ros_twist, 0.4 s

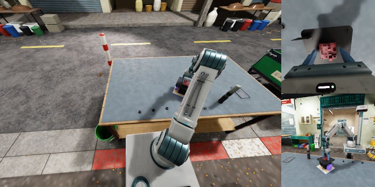R 575 -347 132, -1 0 -100, 58 82 -1, 80. Base. Camera -1 142 750, 62 -6 -78, -10 -99 0

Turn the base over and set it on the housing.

twist: {linear: {x: 0.014, y: 0.018, z: 0.117}, angular: {x: -0.36, y: 0.27, z: 0.00}}
gripper: {position: 0.065}
cmd_vel: {linear: {x: 0.000, y: 0.000}, angular: {z: -0.002}}
